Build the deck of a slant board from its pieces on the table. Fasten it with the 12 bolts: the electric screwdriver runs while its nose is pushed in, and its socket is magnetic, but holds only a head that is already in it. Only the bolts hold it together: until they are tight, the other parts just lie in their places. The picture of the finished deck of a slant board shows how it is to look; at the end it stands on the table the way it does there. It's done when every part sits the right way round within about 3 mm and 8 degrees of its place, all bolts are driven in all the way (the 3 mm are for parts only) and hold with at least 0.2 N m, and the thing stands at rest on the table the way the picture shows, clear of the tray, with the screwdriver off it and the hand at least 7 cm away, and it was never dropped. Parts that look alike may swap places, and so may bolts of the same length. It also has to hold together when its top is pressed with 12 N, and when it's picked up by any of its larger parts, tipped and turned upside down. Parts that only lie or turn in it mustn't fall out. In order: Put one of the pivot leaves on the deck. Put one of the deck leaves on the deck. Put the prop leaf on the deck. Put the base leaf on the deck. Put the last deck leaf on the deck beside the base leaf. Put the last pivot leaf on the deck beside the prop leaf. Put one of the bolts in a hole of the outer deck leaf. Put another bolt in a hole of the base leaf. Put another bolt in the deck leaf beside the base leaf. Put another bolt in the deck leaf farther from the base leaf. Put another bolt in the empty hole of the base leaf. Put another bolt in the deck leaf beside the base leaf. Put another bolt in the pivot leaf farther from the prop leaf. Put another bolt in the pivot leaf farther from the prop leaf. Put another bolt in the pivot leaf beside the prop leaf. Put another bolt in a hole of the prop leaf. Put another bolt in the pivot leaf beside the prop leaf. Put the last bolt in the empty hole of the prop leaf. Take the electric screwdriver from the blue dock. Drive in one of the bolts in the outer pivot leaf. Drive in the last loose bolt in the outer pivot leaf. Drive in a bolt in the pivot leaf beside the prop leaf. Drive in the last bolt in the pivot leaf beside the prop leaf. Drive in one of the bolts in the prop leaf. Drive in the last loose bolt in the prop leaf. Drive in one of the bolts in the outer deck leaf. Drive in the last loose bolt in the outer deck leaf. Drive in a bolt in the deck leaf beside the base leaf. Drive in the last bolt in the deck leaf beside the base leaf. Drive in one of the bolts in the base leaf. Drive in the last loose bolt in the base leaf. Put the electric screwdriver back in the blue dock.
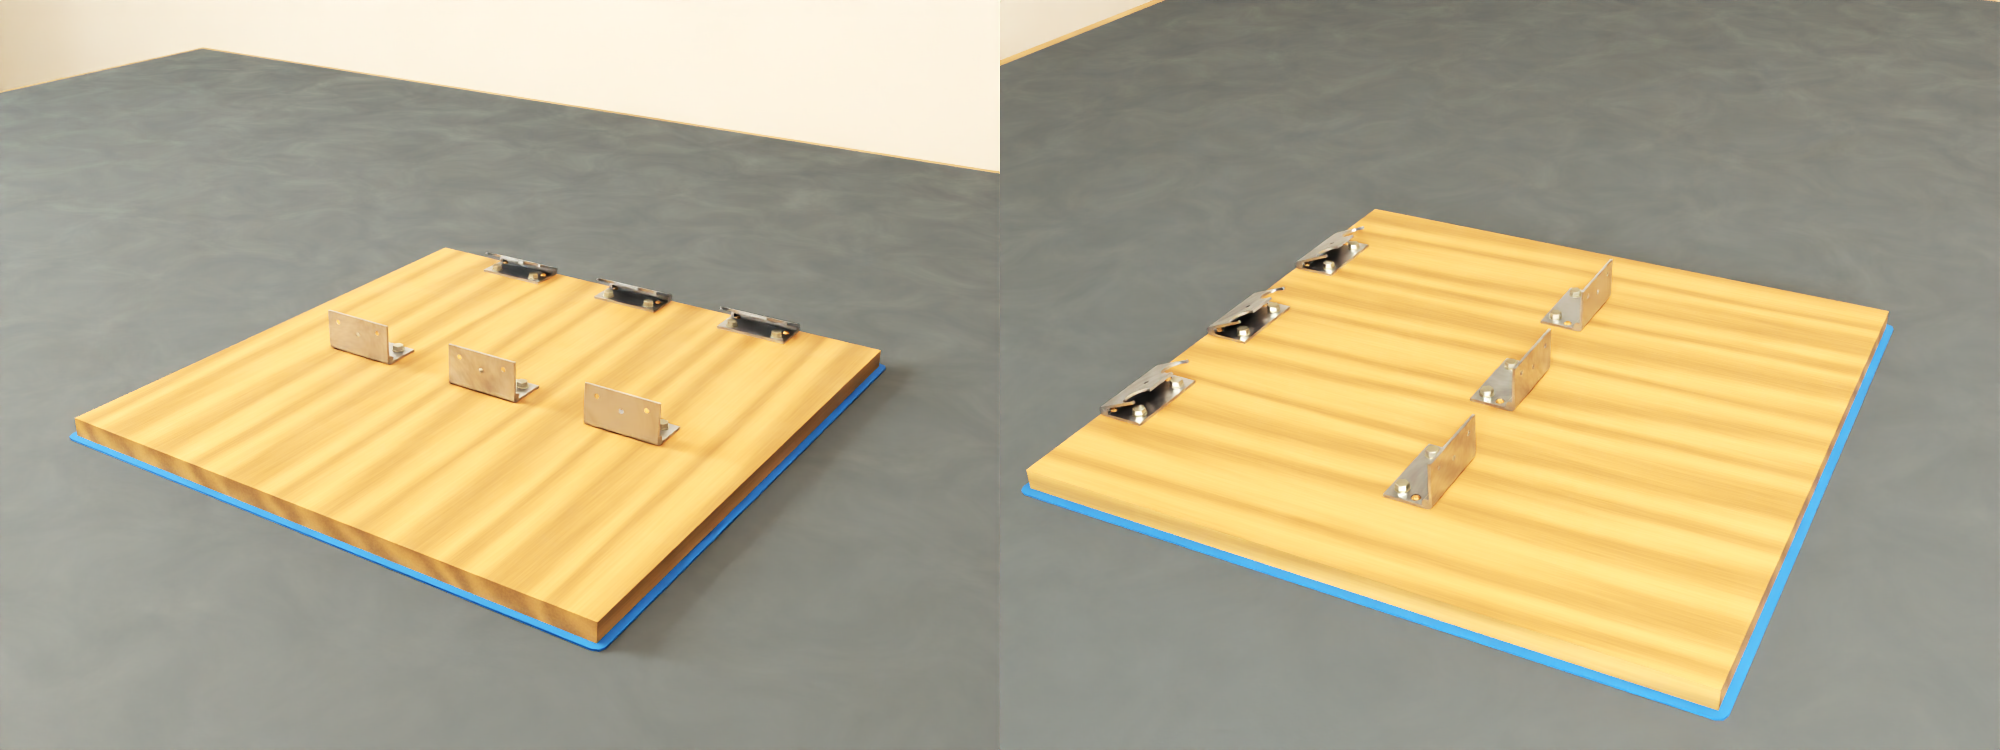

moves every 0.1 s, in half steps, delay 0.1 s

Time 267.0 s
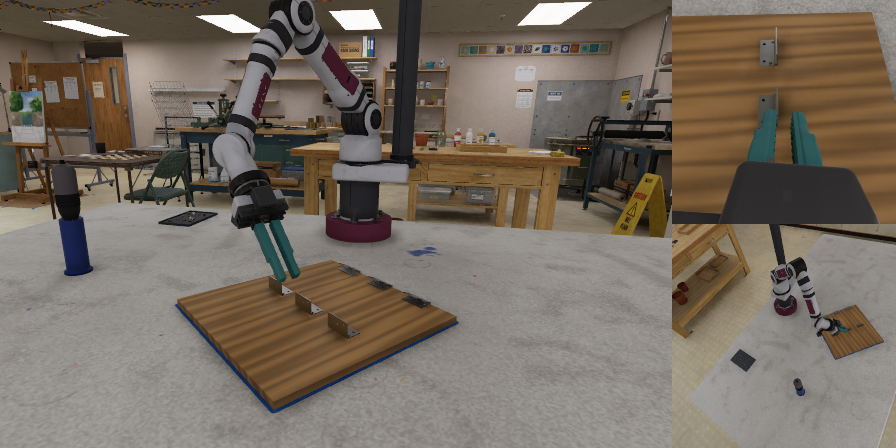C513 R483557397543571444416509447015

R436488544525542478496
R429486550528548475500
R427486554529552473500
R429486555528554475500
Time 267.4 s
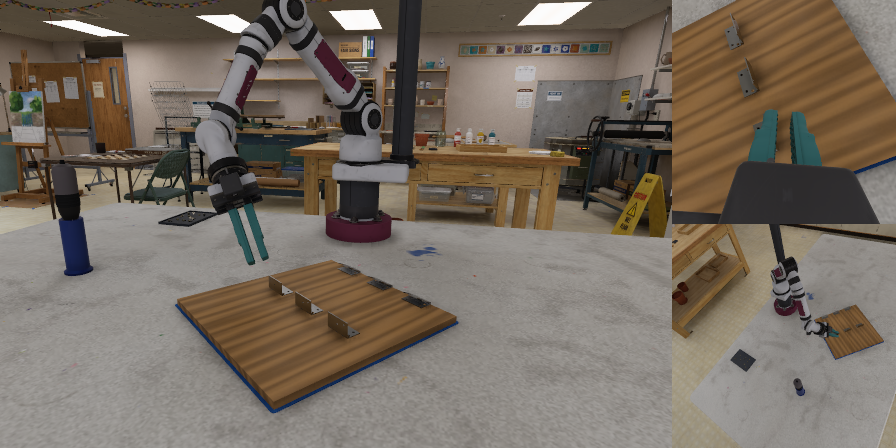C513 R467554409537574444408536486011

R432490558530554476500
R433490561528554475500
R437492562528554475500
R439494561528554475500
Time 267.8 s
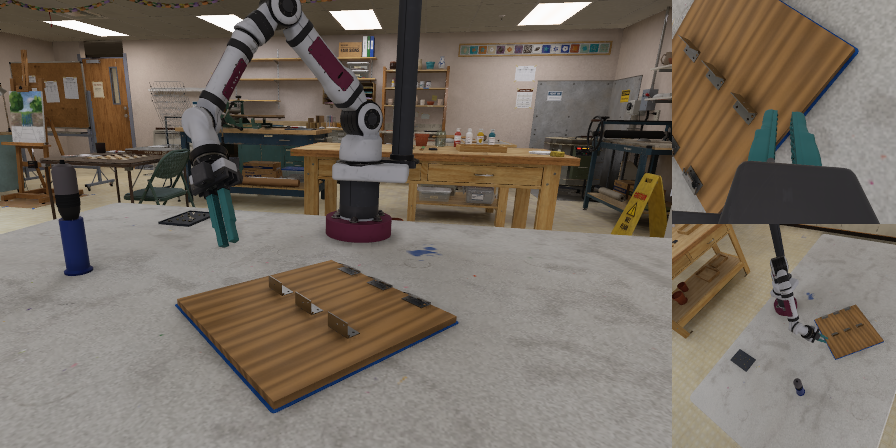C513 R452551422530579447420551531011

R441494562527556477500
R442496565527556477500
R442498565526556479500
R444498565526556479500
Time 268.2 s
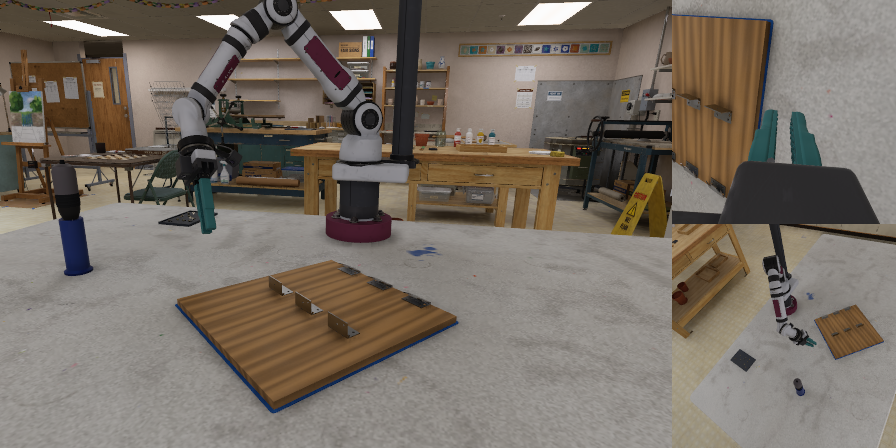C513 R440550436523584451452553570011

R446500566524558480500
R446502566526558480500
R448502567526558480500
R448504567524558484500
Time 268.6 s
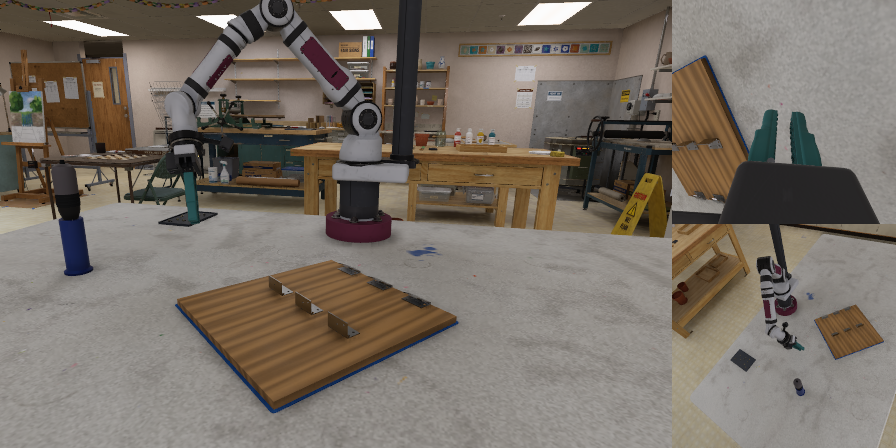C513 R428550451517589458495543590011

R450508568524560484500
R451510570523560486500
R452510571523560488500
R454512574523562488500
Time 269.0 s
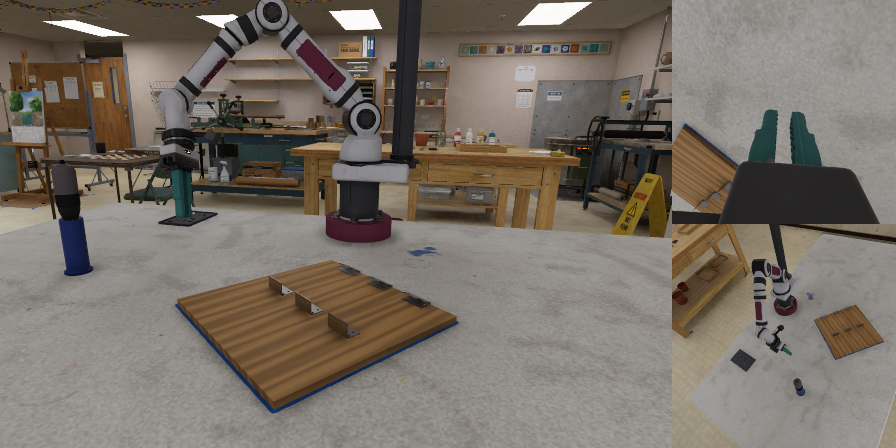C513 R417552466511594467540526588011

R453512576523562488500
R453512576522562490500
R456514577521562492500
R457516580522562494500
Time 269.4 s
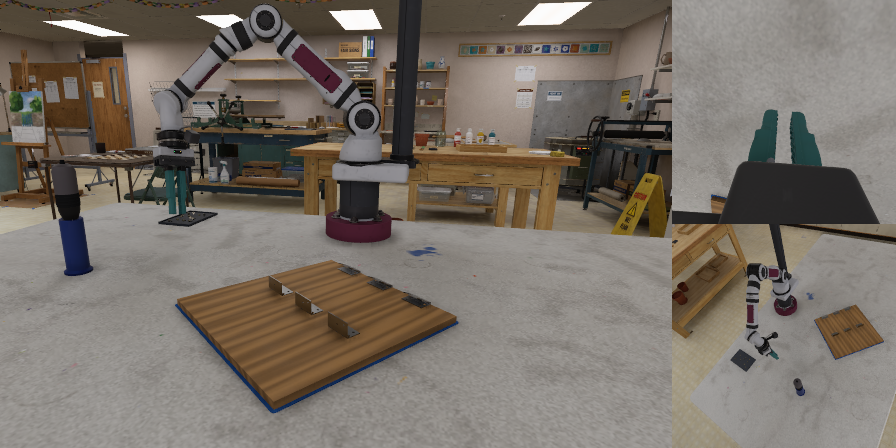C513 R408555483507597478578509562011

R459516581521564496500
R462518584521564496500
R463518587521562496500
R468520586520562498500
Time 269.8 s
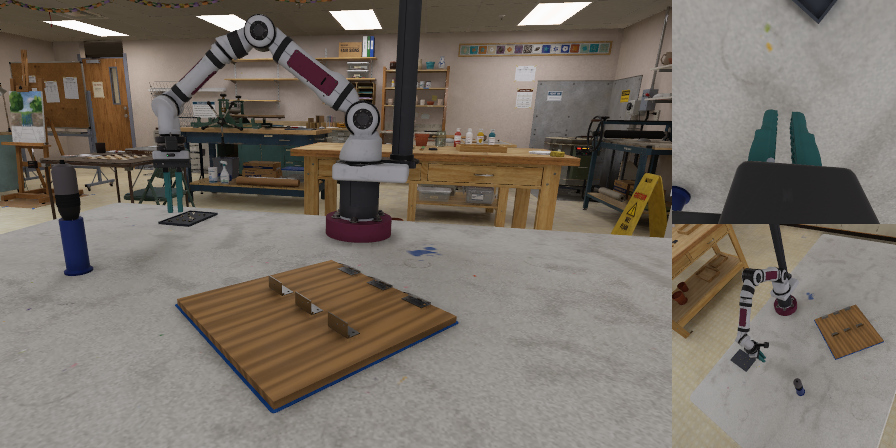C513 R400558502504599490598498519011

R470520585519560502500
R473518580516556503500
R479518569514548502500
R485516557513538501500
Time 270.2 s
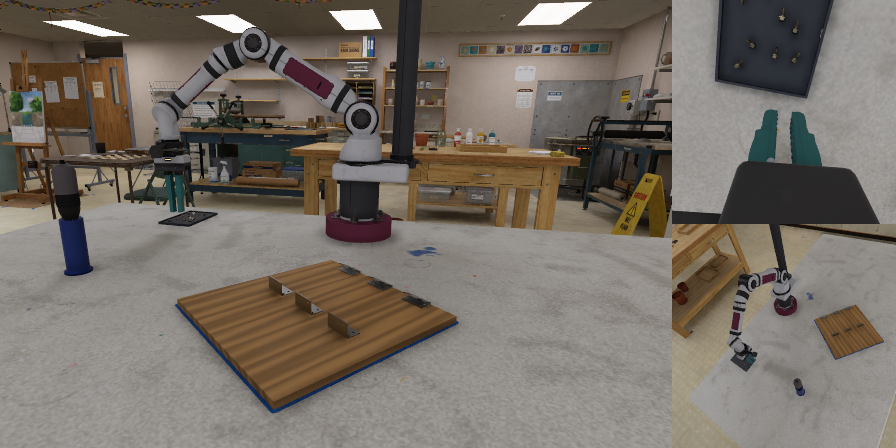C513 R394562519502600500597498477011

R492518540510528502500
R495520526508518501500
R496520514504508502500
R498518504
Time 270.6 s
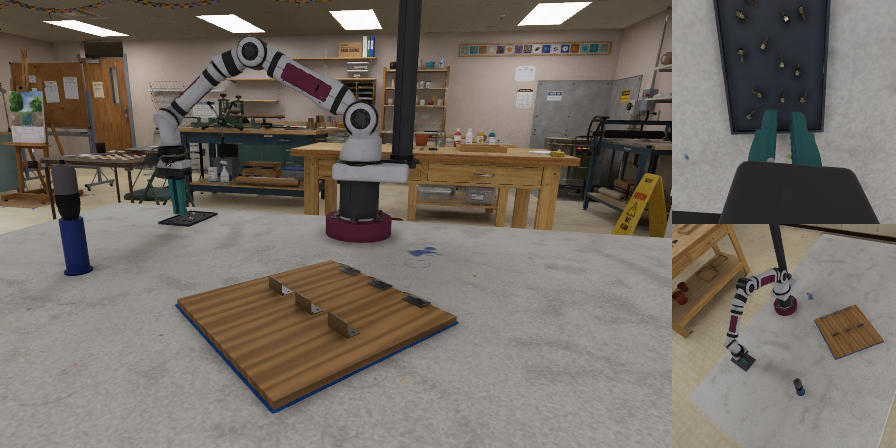C513 R393566526502600505593500463011

R500514500
R500510500502500501500
hold
hold
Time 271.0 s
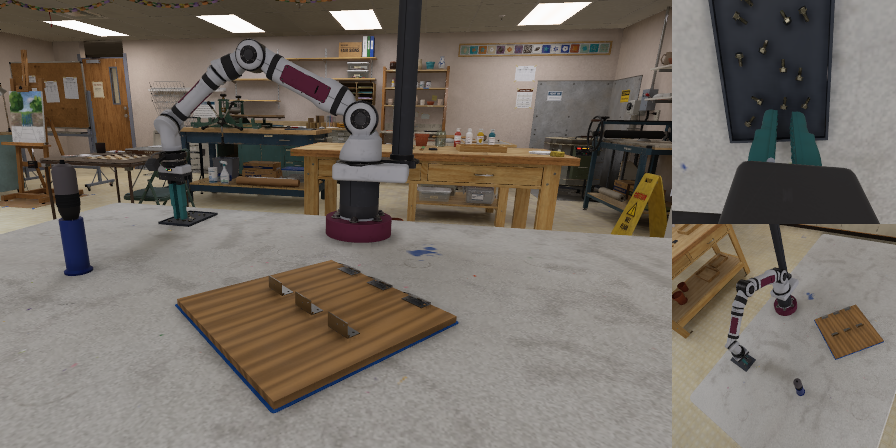C513 R393568526502600506593500463011

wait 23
R500502500498502499500
R497504501496506500500
R497506501497506503500
R500506500
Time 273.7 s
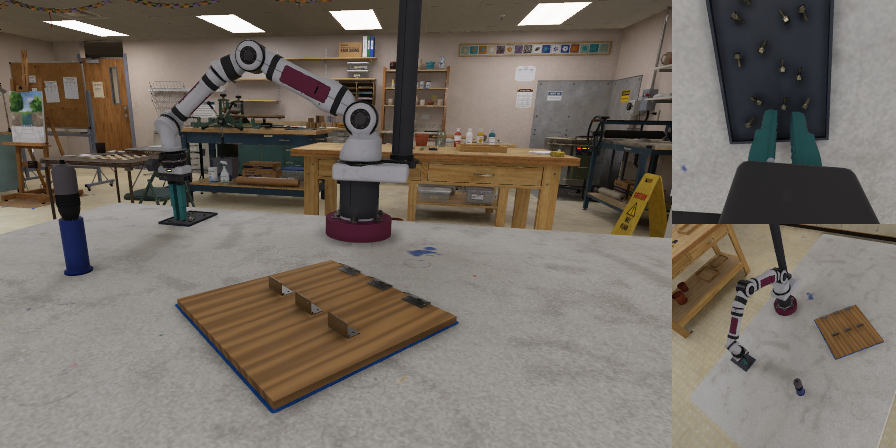C513 R393569526502600504592500460011

R500506500
R500506500
R500506500
hold
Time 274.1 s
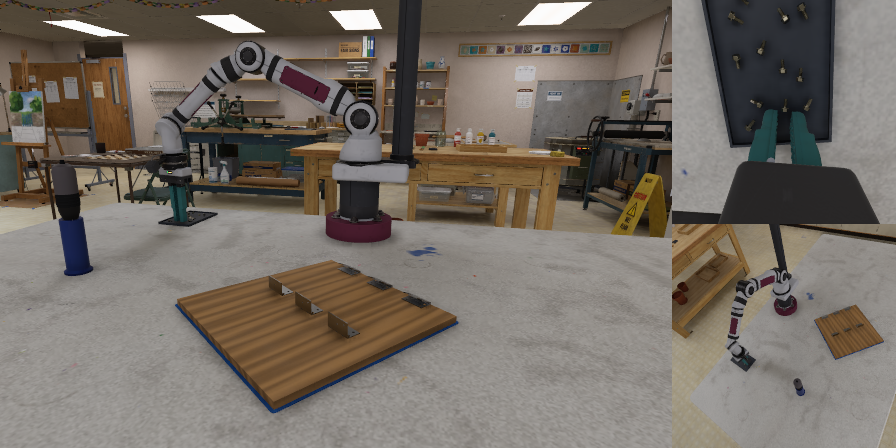C513 R393570526501600504592501460011

hold
hold
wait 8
R499500502501500498500
R499500502503500497500
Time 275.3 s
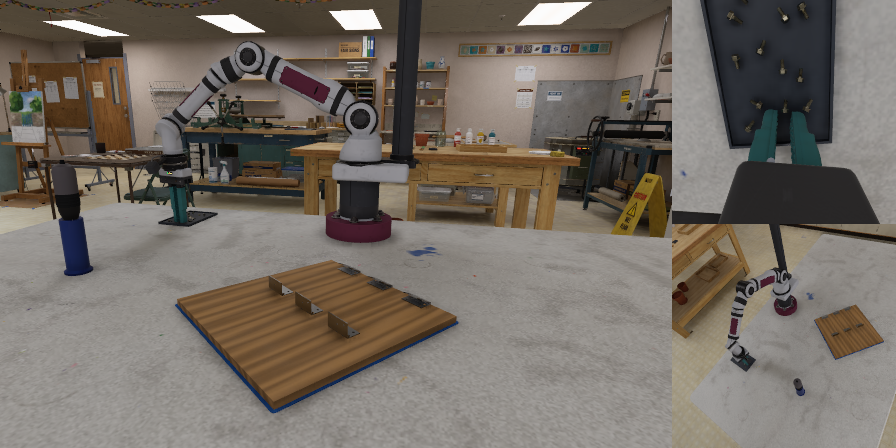C513 R393571526502600504592500460011

hold
hold
hold
R500500500
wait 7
R500500500500500500497
R500500500500500500508
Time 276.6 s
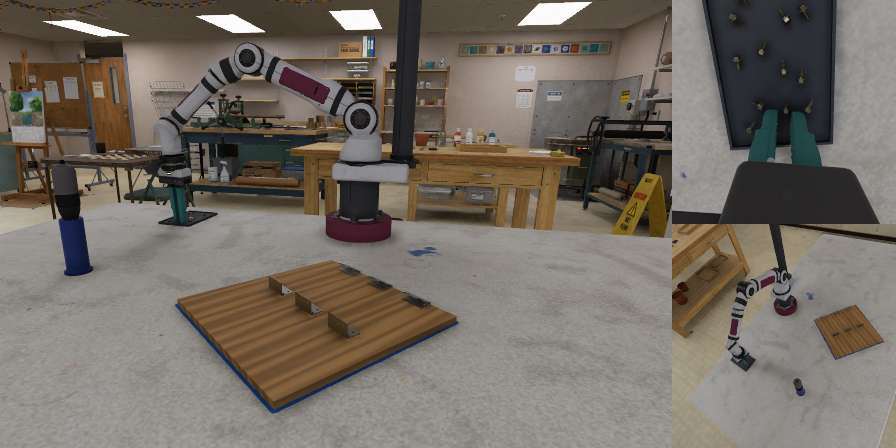C513 R393571526502600505592500460011

hold
R500500500500500500497
R500500500500500500497
hold
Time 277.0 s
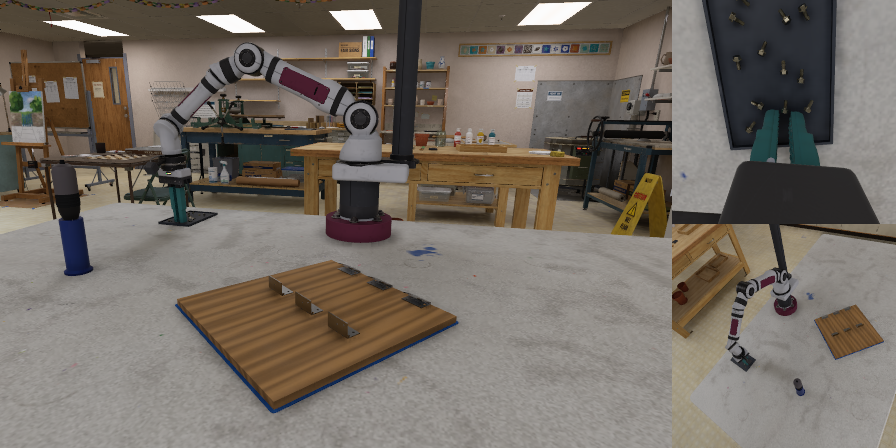C513 R393571526502600505592500460008

hold
hold
hold
R500500500500500500508
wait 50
R500498500
R500490500
R501482498
R502478494500498500500
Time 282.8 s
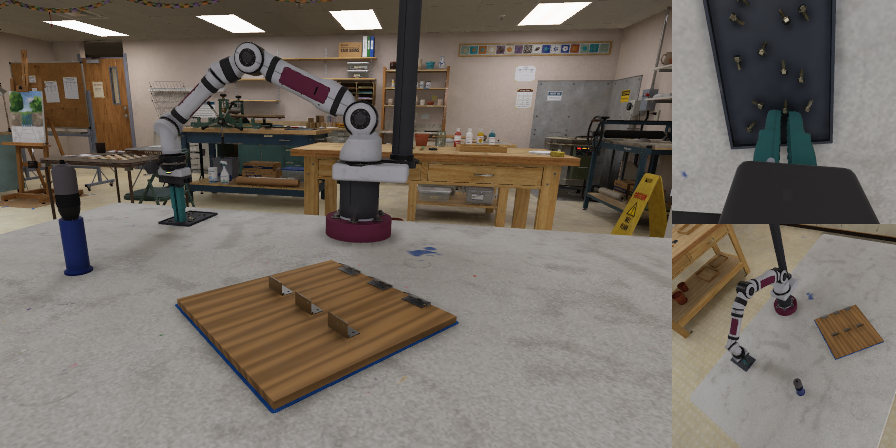C513 R393569526502600505592500460005

R505478487499494497500
R512480472496486494500
R519484456492478492500
R527484442489470489500
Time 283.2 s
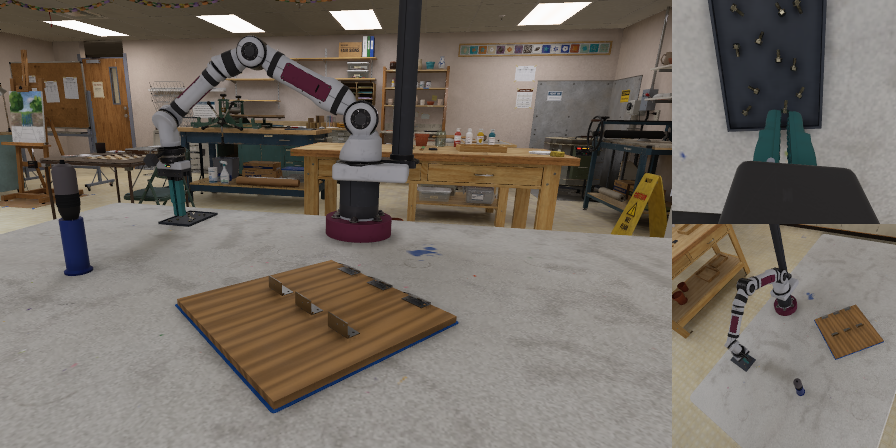C513 R394565521504600504594497467005

R537482429487462484500
R548480418486454481500
R555478412485448479500
R559478412484444476500
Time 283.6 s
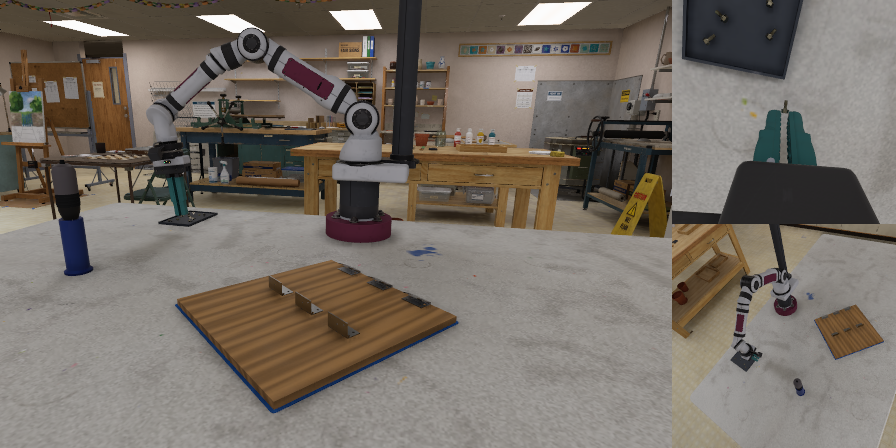C513 R403560505515599498599485498005

R565480413484442476500
R570482417485442474500
R575484421488442473500
R575486425488442471500
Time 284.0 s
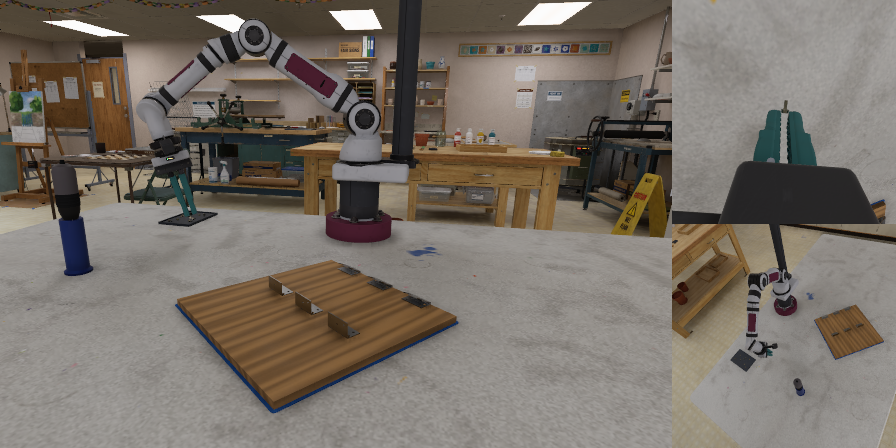C513 R417556486533595499586471542005

R574486434490442472500
R574486438490440472500
R574488442493440471500
R573490446495442470500
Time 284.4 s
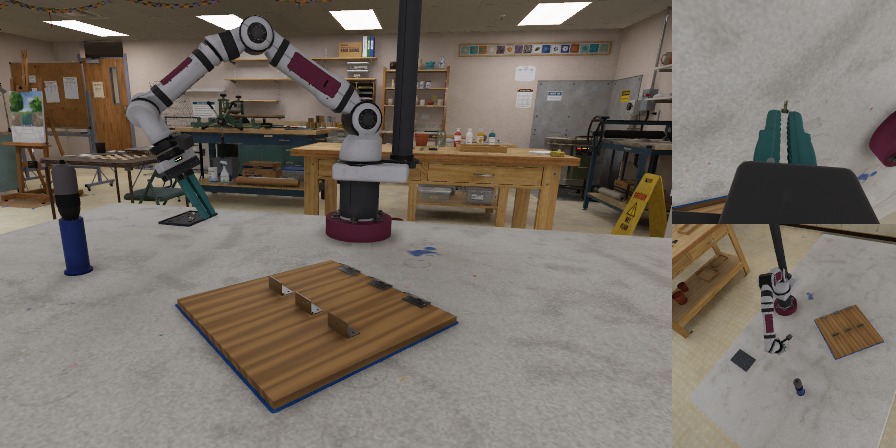C513 R434553472548587511552461576005

R570492452495442470500
R569494455497442471500
R568496457499442471500
R567498459499440471500
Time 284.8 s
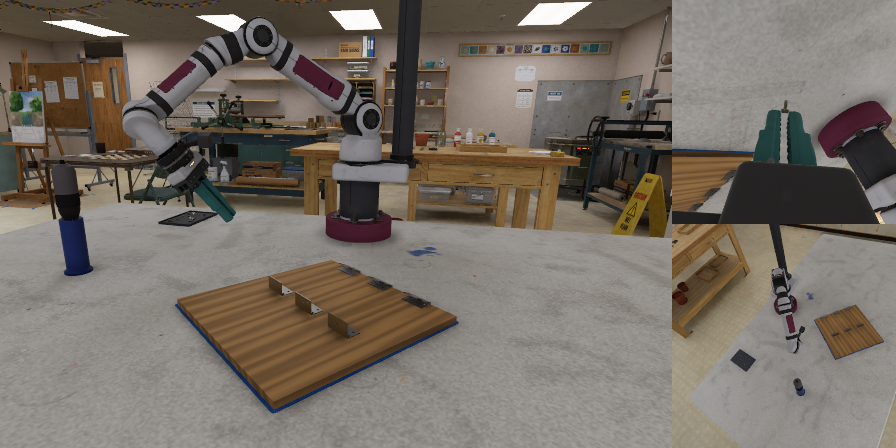C513 R449551461556576533505457590005

R567500461499442471500
R565500465504442471500
R562500466505442472500
R562504467505442472500
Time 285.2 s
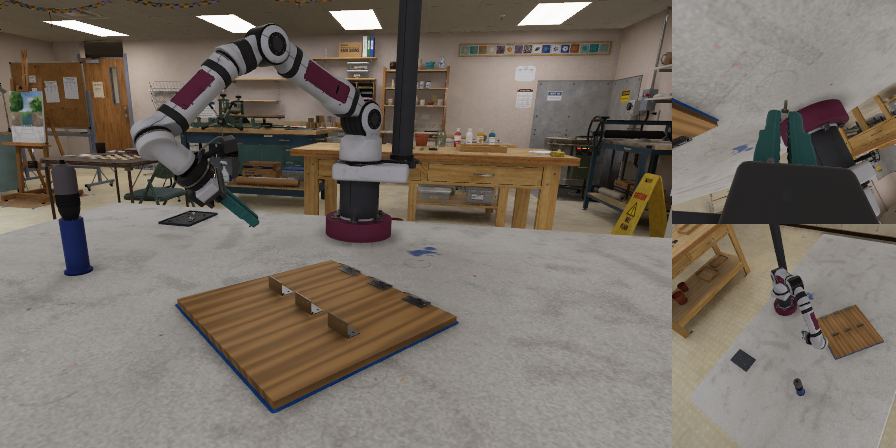C513 R462551454551565556462459583005

R561506469505442472500
R560506471507442473500
R559506473508444475500
R558510475510444476500
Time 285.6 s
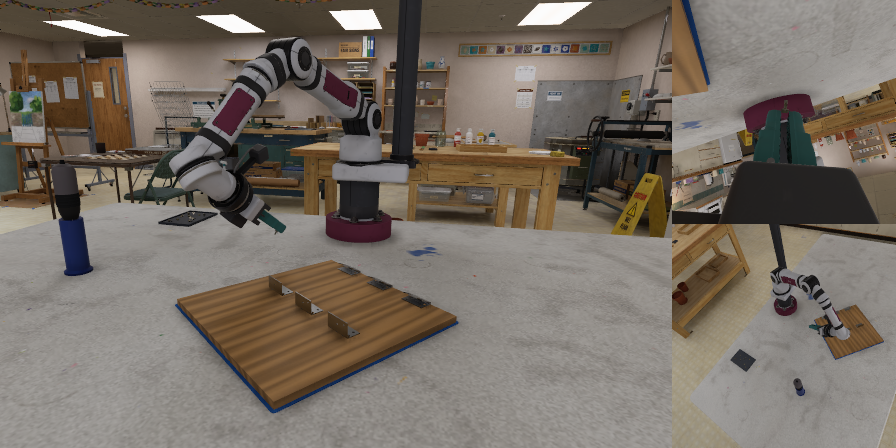C513 R477552446530552580419469550005

R560512476513442475500
R560514477513442475500
R560514477512444477500
R557514479514446478500
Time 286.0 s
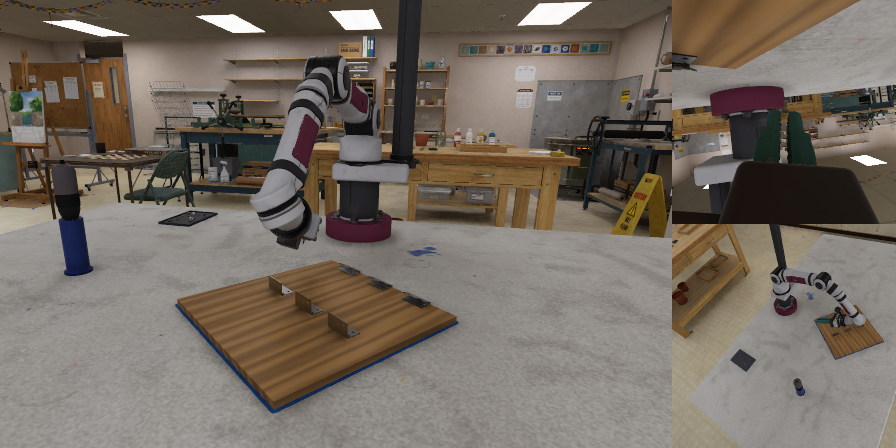C513 R490555441499541591402484506005

R553514483515448480500
R547514487511456483500
R537514490509466489500
R525514493506478492500
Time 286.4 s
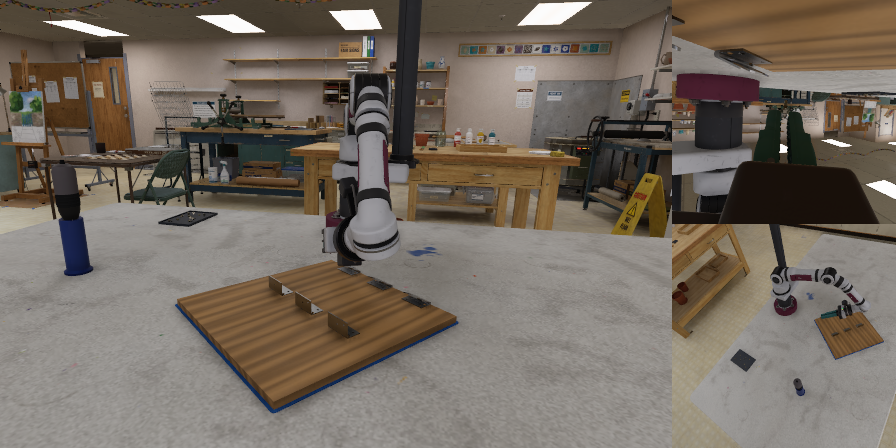C513 R501558437470534589405498469005

R515516495505486493500
R507518499502492496500
R503516499
R500514500
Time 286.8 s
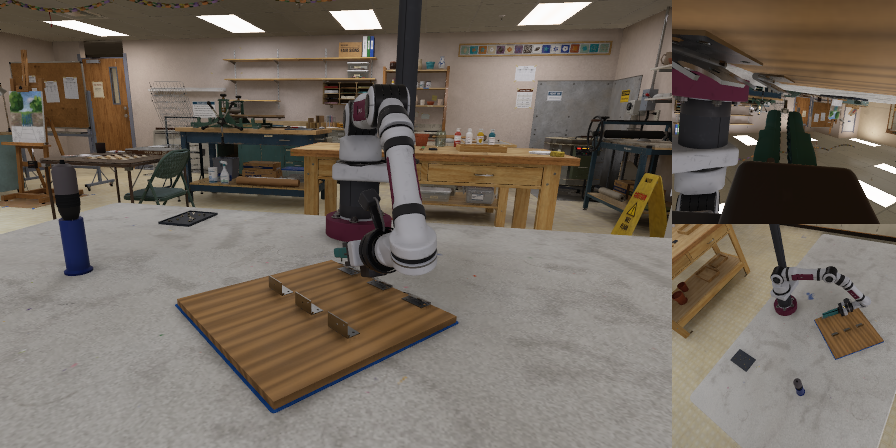C513 R504561437463532587408503460005

R500510500
hold
hold
hold
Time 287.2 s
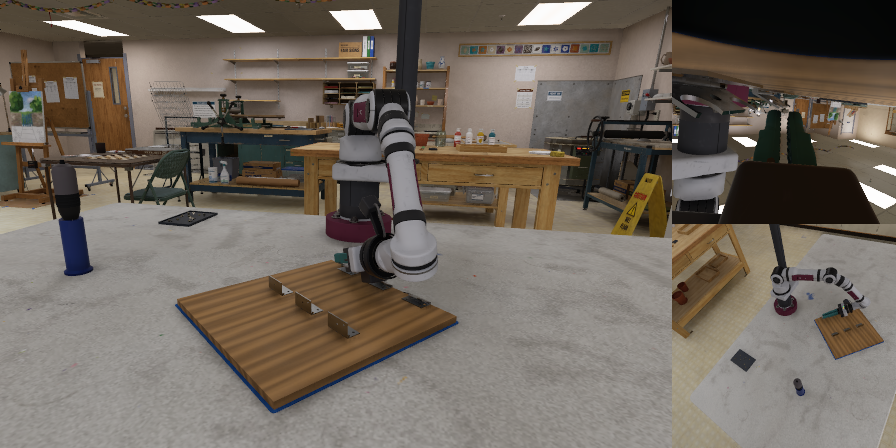C513 R504563437463533587408503460005

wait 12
R500502500501500498500
R499504502502500496500
R499504502
R500504500
R500504500
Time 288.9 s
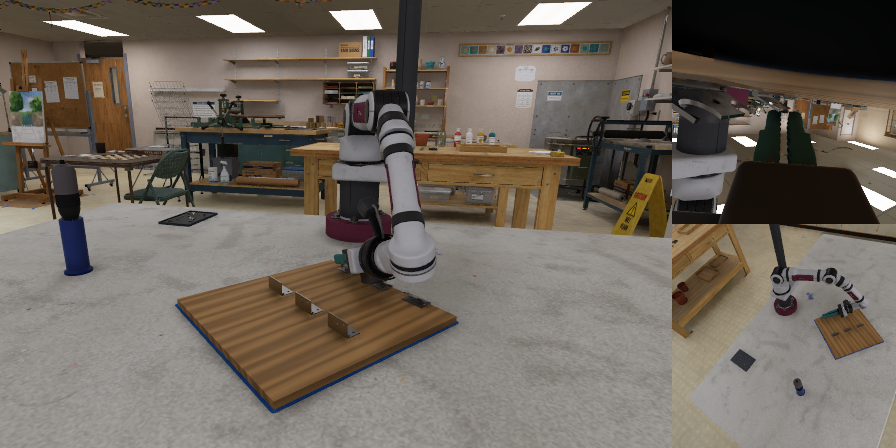C513 R504564437463533587408505460005

hold
hold
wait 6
R500502500
R500504500
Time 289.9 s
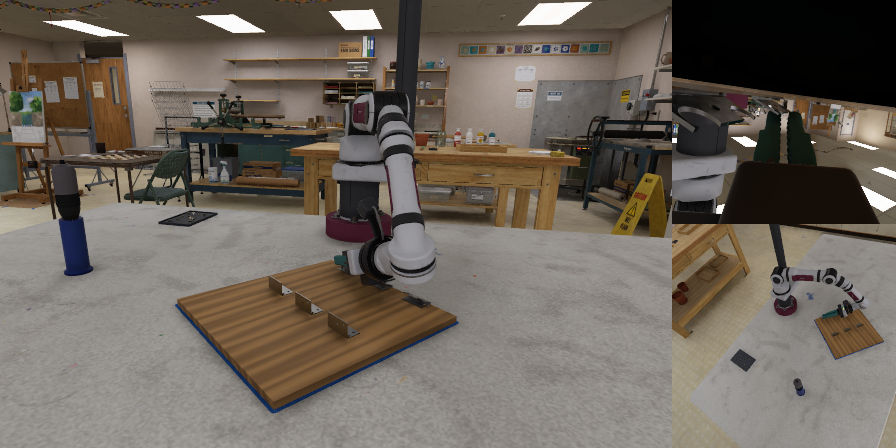C513 R504564437463533587409504460005

R500504500
R500504500
hold
R500500500498500499500
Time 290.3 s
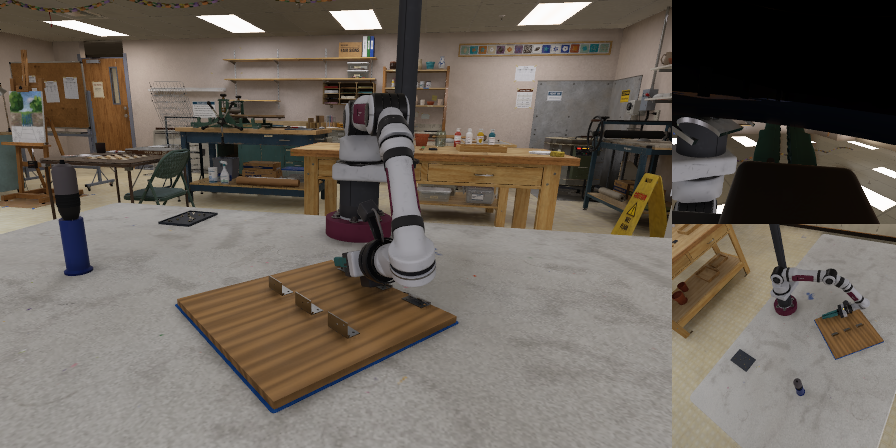C513 R504565437463532587409504460005

hold
hold
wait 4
R500502500500500500515
R500502500500500500506
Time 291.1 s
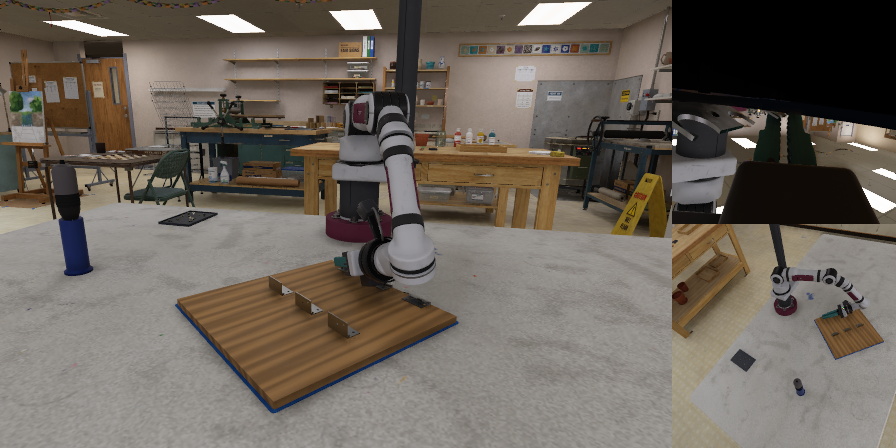C513 R504565437463533587409504460005

hold
hold
R498500499
hold
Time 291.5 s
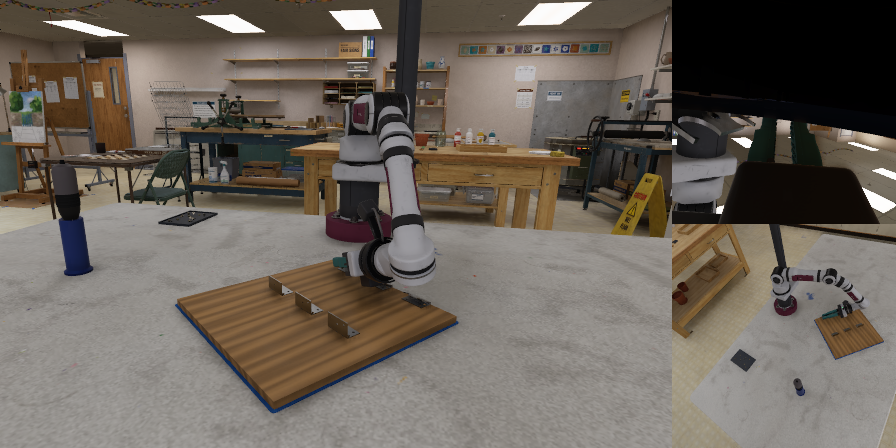C513 R504565437464533587408505460012

hold
hold
hold
hold
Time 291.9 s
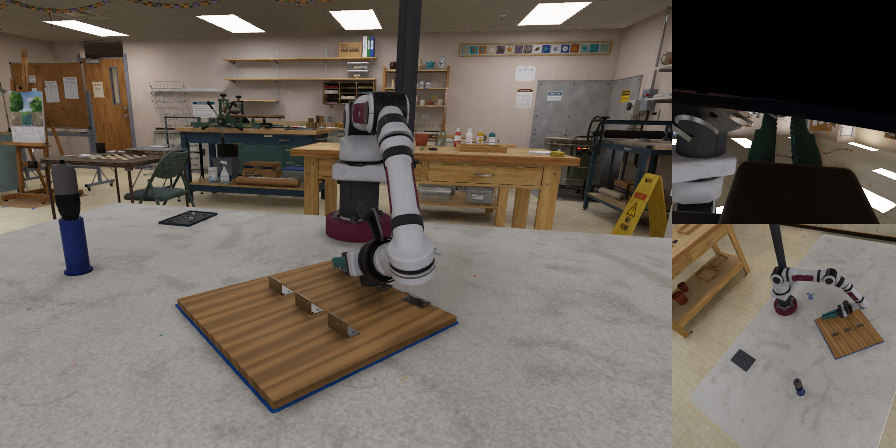C513 R504565437463533587409504460011

hold
hold
hold
hold
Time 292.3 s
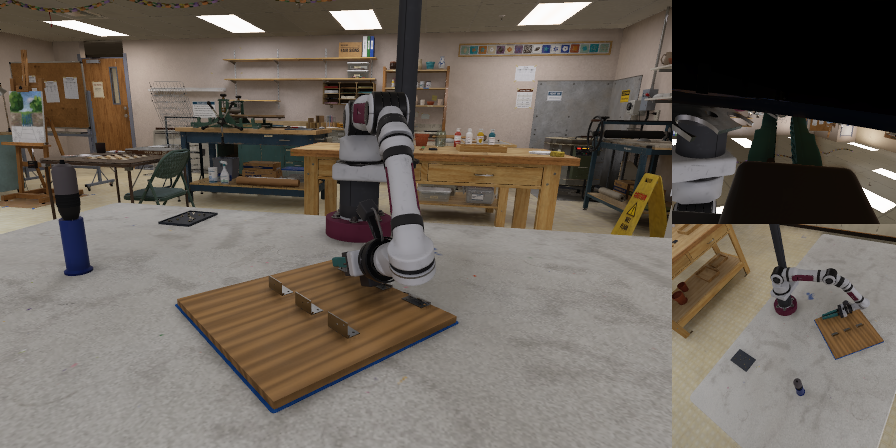C513 R504565437463533587409504460011

hold
hold
hold
hold
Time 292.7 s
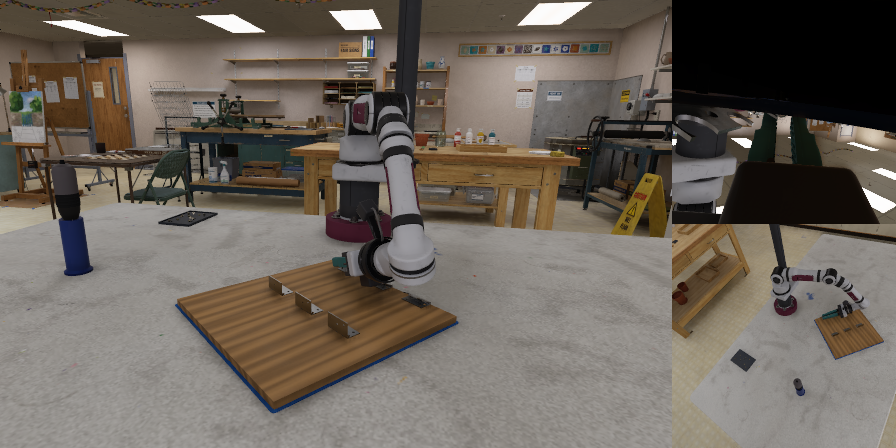C513 R504565437463533587409504460011

hold
hold
hold
hold
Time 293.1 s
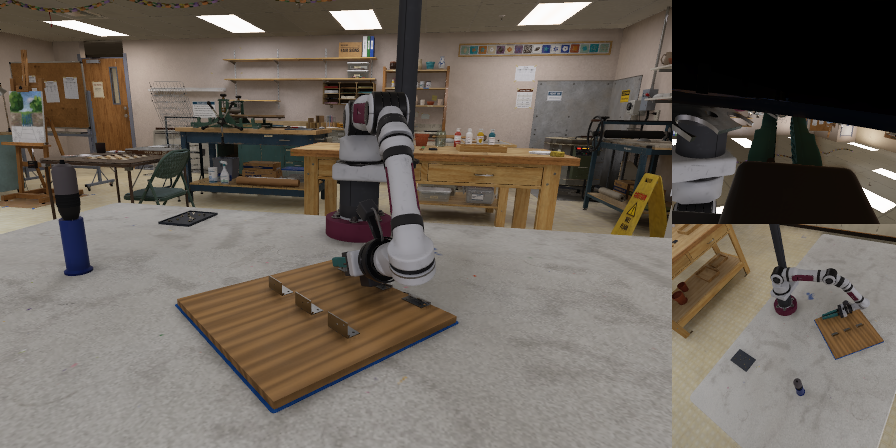C513 R504565437463533587409504460011

hold
hold
hold
hold
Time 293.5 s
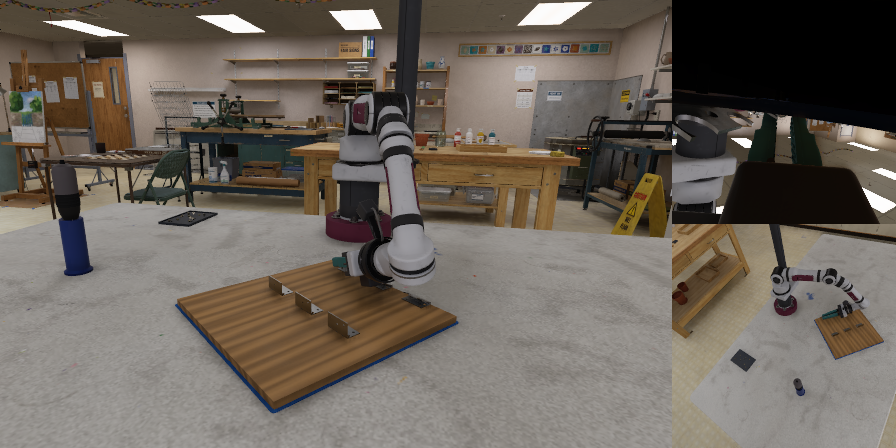C513 R504565437463533587409504460011

hold
hold
hold
hold
